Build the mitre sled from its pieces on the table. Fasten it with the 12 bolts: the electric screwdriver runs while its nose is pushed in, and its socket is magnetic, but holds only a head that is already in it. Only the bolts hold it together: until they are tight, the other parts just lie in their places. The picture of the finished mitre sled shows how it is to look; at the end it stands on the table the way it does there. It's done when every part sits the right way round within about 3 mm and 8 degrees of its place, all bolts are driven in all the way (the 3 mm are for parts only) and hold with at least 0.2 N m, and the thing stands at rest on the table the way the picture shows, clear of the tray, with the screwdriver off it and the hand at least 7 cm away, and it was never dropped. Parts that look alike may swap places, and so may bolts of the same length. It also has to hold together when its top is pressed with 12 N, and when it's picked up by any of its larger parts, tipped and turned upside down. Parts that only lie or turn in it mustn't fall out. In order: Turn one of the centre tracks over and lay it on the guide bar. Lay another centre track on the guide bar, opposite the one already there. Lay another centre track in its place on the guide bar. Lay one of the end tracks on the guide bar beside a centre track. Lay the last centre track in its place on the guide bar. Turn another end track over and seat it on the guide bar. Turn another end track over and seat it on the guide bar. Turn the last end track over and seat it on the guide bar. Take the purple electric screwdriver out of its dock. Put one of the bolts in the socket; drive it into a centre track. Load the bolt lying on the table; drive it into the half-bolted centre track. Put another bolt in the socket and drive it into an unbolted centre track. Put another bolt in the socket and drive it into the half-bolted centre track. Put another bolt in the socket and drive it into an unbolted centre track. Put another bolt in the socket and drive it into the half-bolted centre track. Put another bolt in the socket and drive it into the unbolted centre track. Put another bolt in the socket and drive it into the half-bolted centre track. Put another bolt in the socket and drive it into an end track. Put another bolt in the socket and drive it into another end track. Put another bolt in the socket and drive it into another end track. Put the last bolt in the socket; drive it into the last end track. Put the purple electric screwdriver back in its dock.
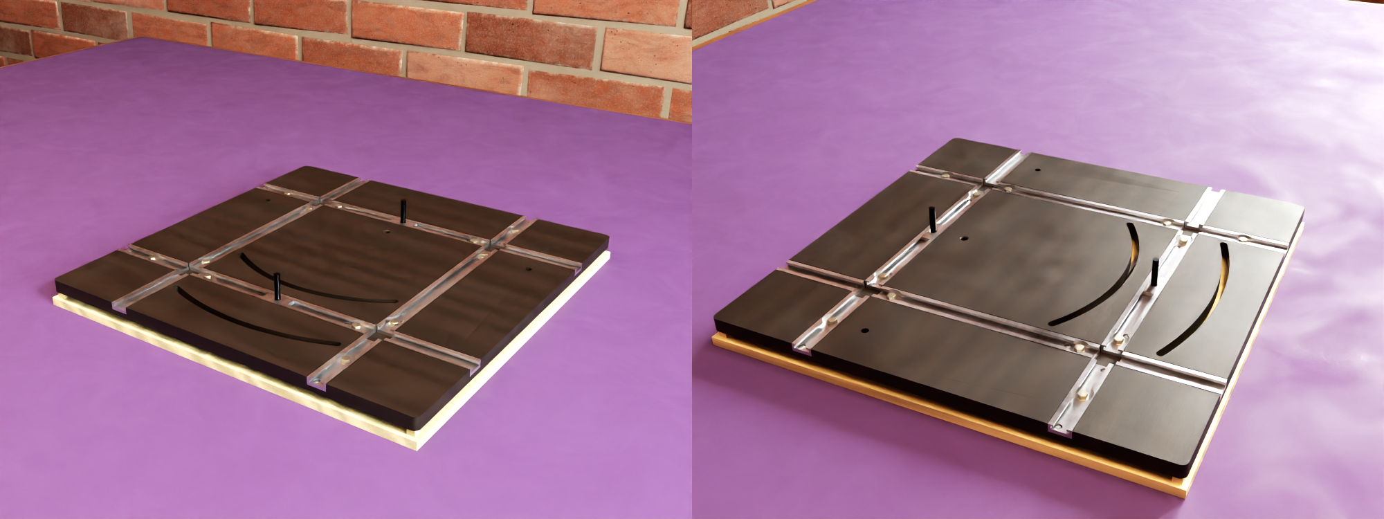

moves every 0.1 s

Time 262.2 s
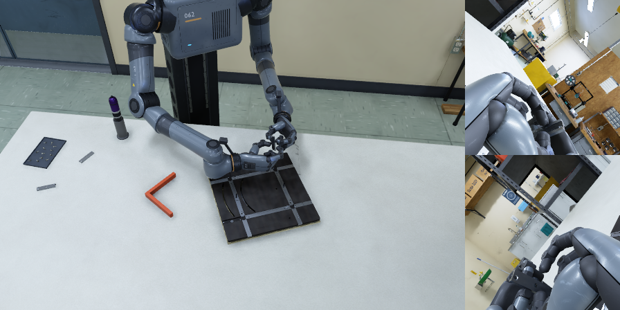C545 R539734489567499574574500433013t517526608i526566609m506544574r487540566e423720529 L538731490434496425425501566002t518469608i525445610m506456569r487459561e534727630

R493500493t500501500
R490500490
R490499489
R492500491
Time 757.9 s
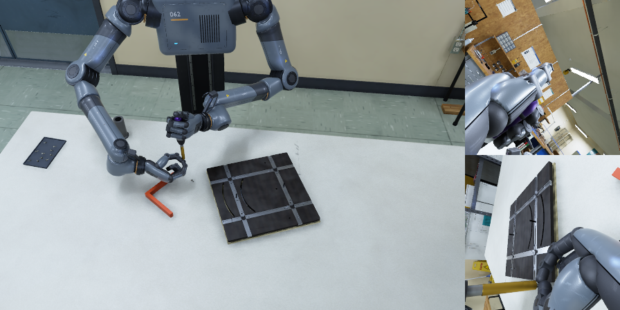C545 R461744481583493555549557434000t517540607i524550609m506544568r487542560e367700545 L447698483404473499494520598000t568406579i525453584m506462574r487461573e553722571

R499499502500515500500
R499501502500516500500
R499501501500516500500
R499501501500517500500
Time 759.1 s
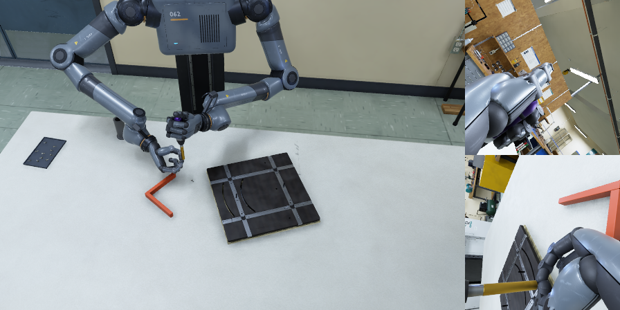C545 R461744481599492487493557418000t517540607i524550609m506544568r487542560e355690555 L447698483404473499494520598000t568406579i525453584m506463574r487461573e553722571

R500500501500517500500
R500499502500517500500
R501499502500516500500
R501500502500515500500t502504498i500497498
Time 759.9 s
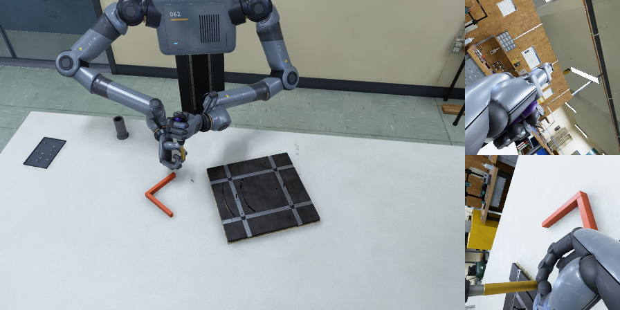C545 R461744480584493447459557428000t517540607i524550609m506544568r487542560e359696555 L447698483404473499494520598000t568406579i525453584m506463574r487461573e553722571

L500500500
hold
hold
L500500501
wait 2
L500500500
hold
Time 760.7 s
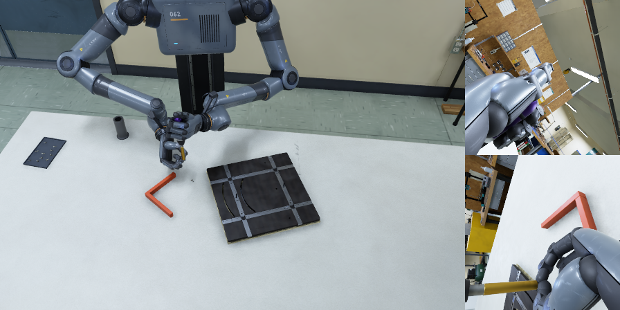C545 R461744480584493446459557429000t517540607i524550609m506544568r487542560e359697555 L447699483404473499494520598000t568406579i525453584m506463574r487461573e553722571

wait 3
Rt501503499i500498499
Rt500501500i500499500
Rt500499500i500501500
Rt500498500i500502500
Rt500497500i500503500
Rt500497500i500503500
Rt501493500i501508500m500500502r500499502
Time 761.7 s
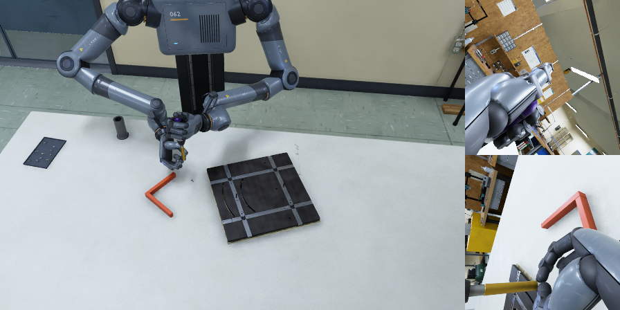C545 R461744480584493446459557429000t517537607i524553609m506544568r487542560e359697555 L447699483404474499494520598000t568406579i525453584m506463574r487461573e553722571

Rt501492500m500500504r500499504
Rt501492501m500500505r500499505
Rt501494501m500500504
Rt500499501m500500503r500500502
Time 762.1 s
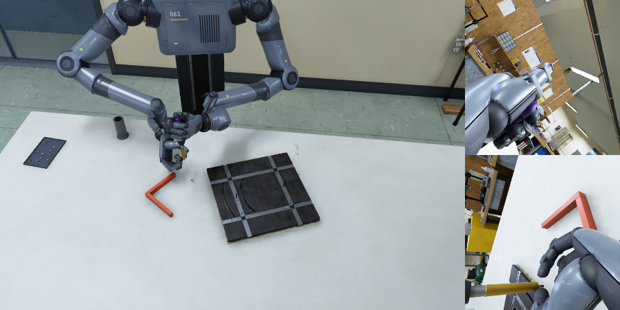C545 R461744480584493446459557429007t518529608i525560609m506544573r487541565e359697555 L447699483404474499494520598000t568405579i525453584m506463574r487461573e553722571

Rt500503500r500500501 L501497500
Rt500505500 L501495500
Rt500504499r500500501 L500493500
L500492501
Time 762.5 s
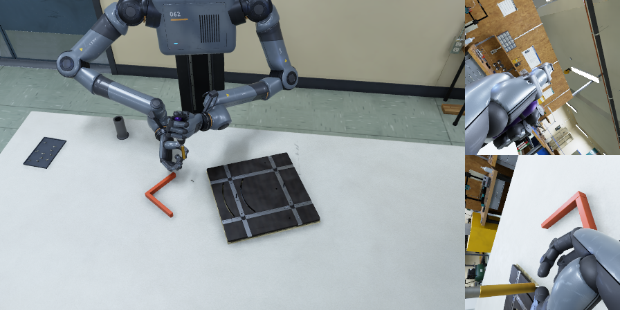C545 R461744480584493446459557429003t518532608i525560609m506544574r487541566e359697555 L447697483404473499494519598000t568405579i525453584m506463574r487461573e552723572

L500492501
L500495501
hold
L500499500
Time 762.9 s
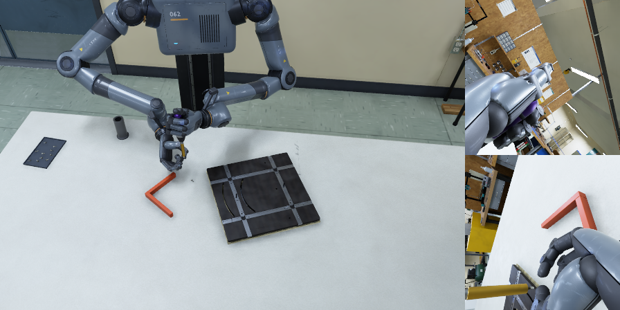C545 R461744480584493446459557429002t518533607i525560609m506544574r487541567e359697555 L447695483404473499494519598000t568405579i525453584m506463574r487461573e551724573

hold
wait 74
L503500500
R499500500 L505500500
R497500502 L506499500499499500500m500499497
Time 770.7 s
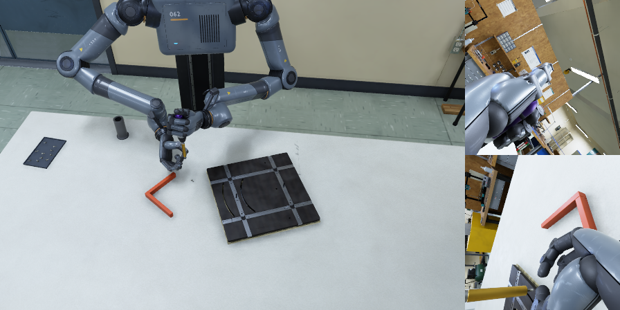C545 R461744480584493446459557429002t518533607i525560609m506544574r487541567e359697555 L448695483404474499494519598000t568405579i525453584m506463574r487461573e552723573

R495501503 L507499500
R493501504500497501500 L510499501500499500500
R492502505501494502500 L513499501500498499500
R492503504502489503500 L515499500500498499500
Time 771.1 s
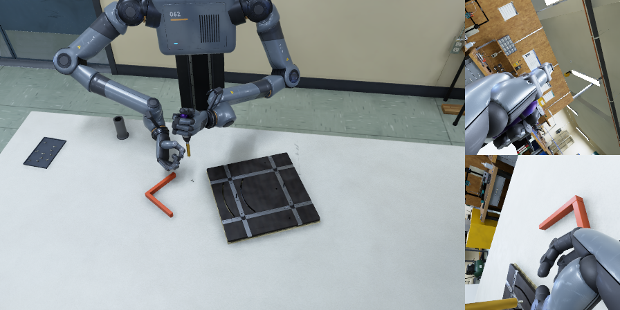C545 R458745482586495449461557428002t518533607i525560609m506544574r487541567e356693556 L452695483404473497491520598000t568405579i525453584m506463574r487461573e555722575

R493502502502484505500 L516499500500498500500
R495502498502479507500 L518500500500498500500
R498502495502475508500 L520500500500498500500
R500501494501473509500 L522500500500498500500
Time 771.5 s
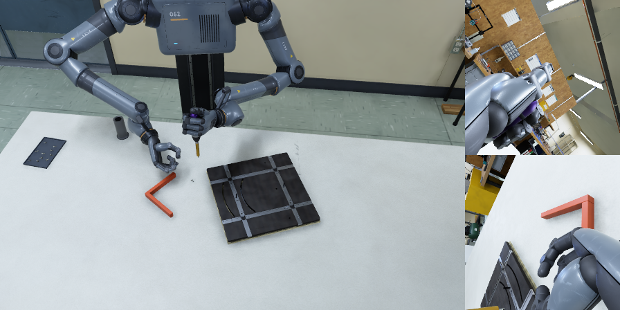C545 R457747483597504477479556420002t518533607i525560609m506544574r487541567e353682551 L460695483404473494488520597000t568405579i525453584m506463574r487461573e561720577

R500501494500473510500 L523502501500497499500
R501501494499473510500 L525502501500497500500
R502501494499472510500e510483476 L525502501500497500500
R503501494498472510500 L525503501500497500500
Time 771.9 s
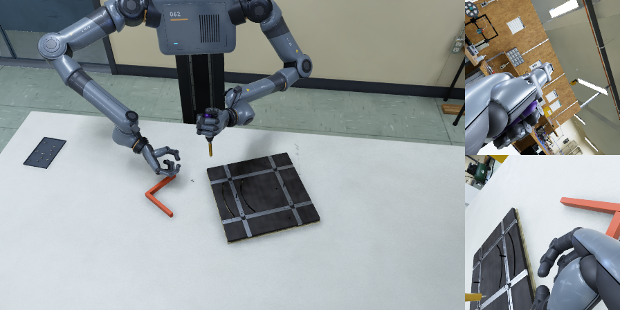C545 R458748482597518518505554416002t518533607i525560609m506544574r487541567e356672540 L471696483404473489484520597000t568405579i525453584m506463574r487461573e568716581

R503501494496473510500 L524503501499498500500
R503501494495473509500 L524502501499498499500e514489508
R504501495494473508500 L523503500500497499500
R504501496494473508500 L523504501500497500500
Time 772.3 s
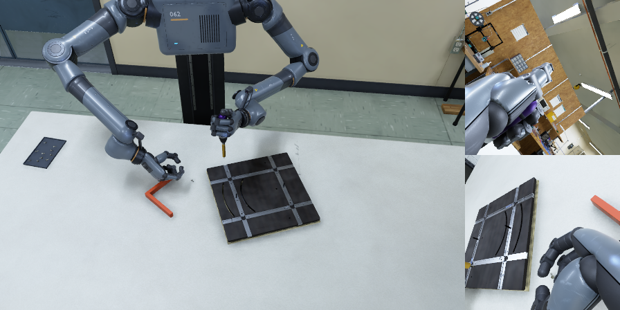C545 R458749481578533553532551420002t518533607i525560609m506544574r487541567e362674533 L482698483405474486480520596000t568405579i525453584m506463574r487461573e574712585

R505501496493473507500 L524504501500497500500
R505501495492472506500e527504477 L525505500500497500500
R505502496492473505500 L524506500500497500500
R506501497491473504500 L524506500500497500500
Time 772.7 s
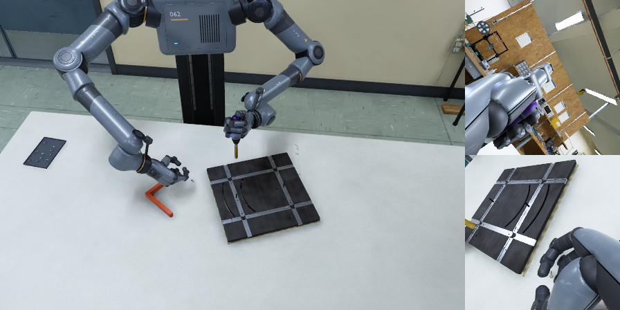C545 R459750479548546575558547434002t518533607i525560609m506544574r487541567e373676523 L493700483405473481475520595000t568405579i525453584m506463574r487461573e579707588

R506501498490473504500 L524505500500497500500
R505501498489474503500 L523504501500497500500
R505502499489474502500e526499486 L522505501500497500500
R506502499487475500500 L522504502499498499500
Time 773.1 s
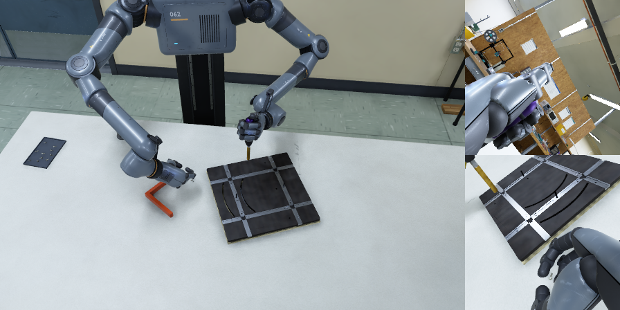C545 R460751479514560579579541455002t518533607i525560609m506544574r487541567e385677516 L503703483407473477471519594000t568405579i525453584m506463574r487461573e583702591

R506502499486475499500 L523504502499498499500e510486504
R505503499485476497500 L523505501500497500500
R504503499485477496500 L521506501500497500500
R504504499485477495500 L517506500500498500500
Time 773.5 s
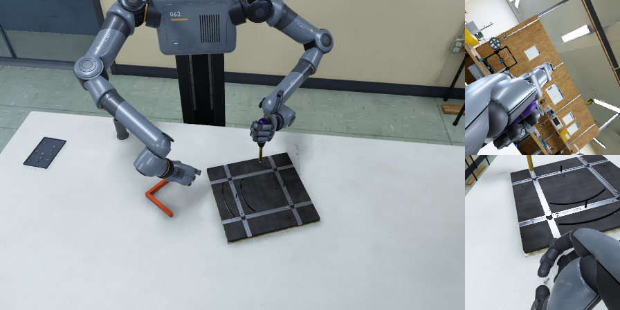C545 R462753478489576564593530479002t518533607i525560609m506544574r487541567e391677514 L514705483407473473467520592000t568405579i525453584m506463574r487461573e586697593

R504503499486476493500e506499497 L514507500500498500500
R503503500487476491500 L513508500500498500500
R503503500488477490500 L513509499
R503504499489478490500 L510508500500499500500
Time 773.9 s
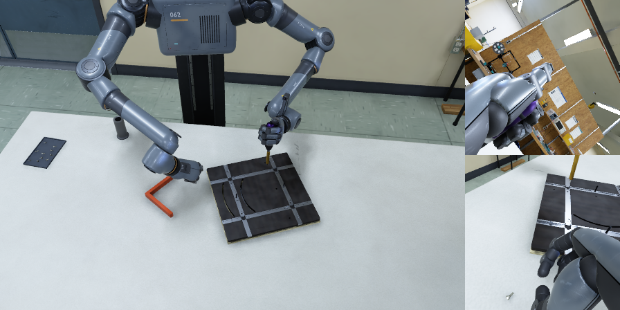C545 R463755477481589541598517510002t518533607i525560609m506544574r487541567e393678513 L520709483408473471465520592000t568405579i525453584m506463574r487461573e587696594

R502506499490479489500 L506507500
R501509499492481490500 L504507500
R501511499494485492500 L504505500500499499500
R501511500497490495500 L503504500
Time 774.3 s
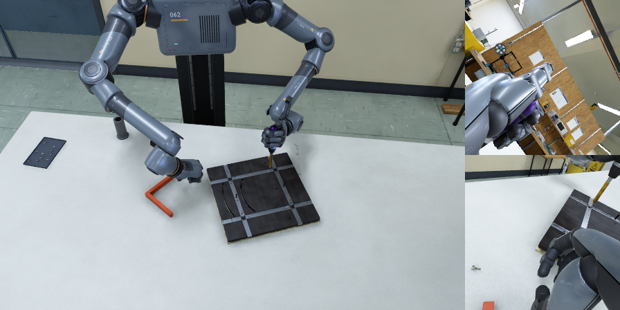C545 R464759475485596524593505536002t518533607i525560609m506544574r487541567e394681514 L523712482409473470464520591000t568405579i525453584m506463574r487461573e587696594

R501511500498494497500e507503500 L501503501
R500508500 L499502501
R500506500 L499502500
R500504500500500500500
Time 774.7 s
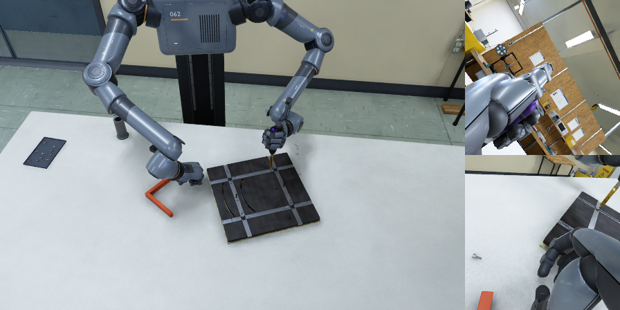C545 R464763475487597521591503541002t518533607i525560609m506544574r487541567e397683514 L523713483409473470464520591000t568405579i525453584m506463574r487461573e587697593

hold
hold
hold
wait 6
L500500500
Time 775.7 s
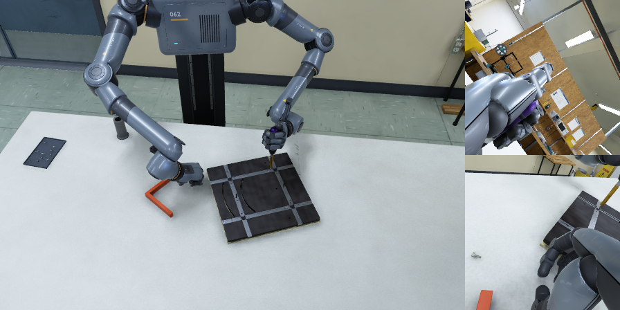C545 R464764475487597521591503541002t518533607i525560609m506544574r487541567e397683514 L523714482409473470464520591000t568405579i525453584m506463574r487461573e587697593

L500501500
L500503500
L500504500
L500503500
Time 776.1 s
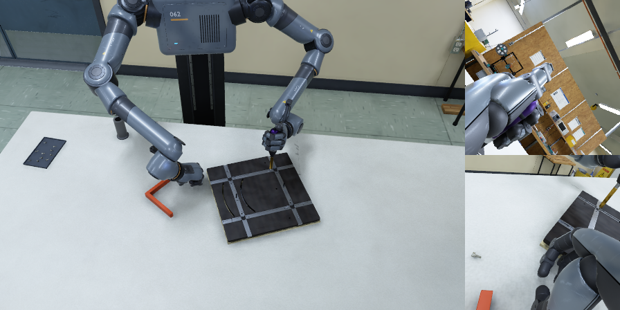C545 R464764475487597521591503541002t518533607i525560609m506544574r487541567e397683514 L523715482409473470464520591000t568405579i525453584m506463574r487461573e586697593

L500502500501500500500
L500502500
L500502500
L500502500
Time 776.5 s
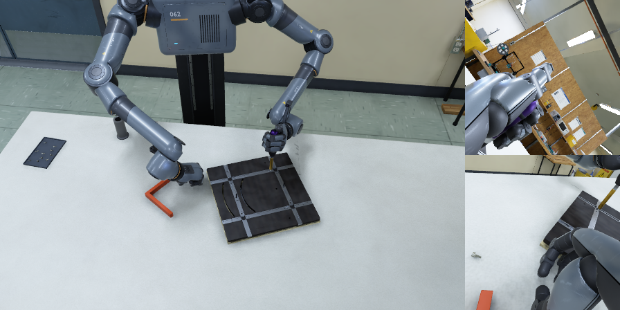C545 R464764475487597521591503541002t518533607i525560609m506544574r487541567e397683514 L523716482409473469464519591000t568405579i525453584m506463574r487461573e586698593

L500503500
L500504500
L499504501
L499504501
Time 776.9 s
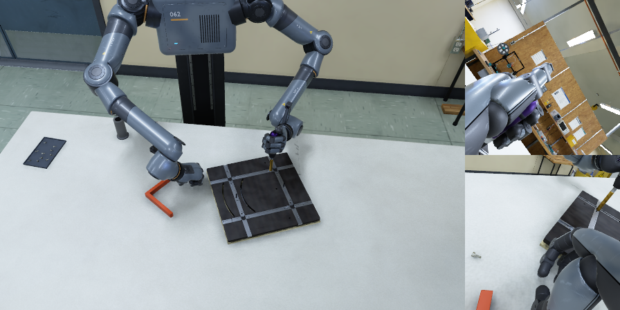C545 R464764475487597521591503541002t518533607i525560609m506544574r487541567e397683514 L523718482409473469464519591000t568405579i525453584m506463574r487461573e585698592

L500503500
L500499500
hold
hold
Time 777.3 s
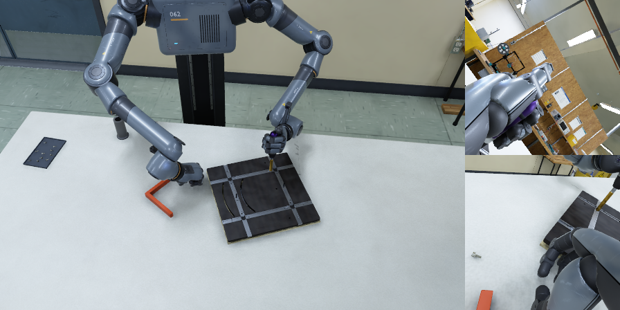C545 R464764475487597521591503541002t518533607i525560609m506544574r487541567e397683514 L523718482409473469464519591000t568405579i525453584m506463574r487461573e585698592

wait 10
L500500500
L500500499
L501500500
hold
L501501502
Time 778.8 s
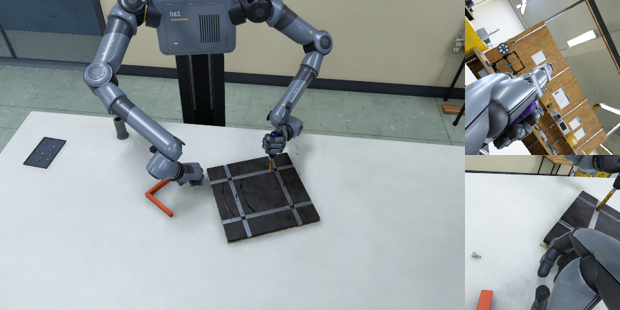C545 R464764475487597521591503541002t518533607i525560609m506544574r487541567e397683514 L523718482409473469464519591000t568405579i525453584m506463574r487461573e585698592

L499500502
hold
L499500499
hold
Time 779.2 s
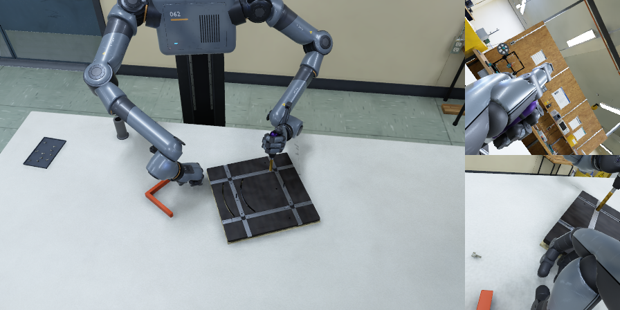C545 R464764475487597521591503541002t518533607i525560609m506544574r487541567e397683514 L523718482409473469464519591000t568405579i525453584m506463574r487461573e585699592

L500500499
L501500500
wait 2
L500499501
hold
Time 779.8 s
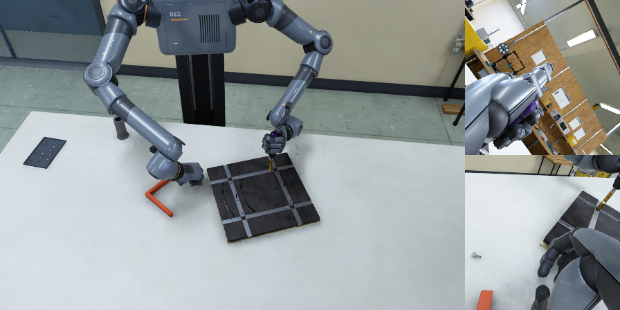C545 R464764475487597521591503541002t518533607i525560609m506544574r487541567e397683514 L523718482409473469464519591000t568405579i525453584m506463574r487461573e585698592

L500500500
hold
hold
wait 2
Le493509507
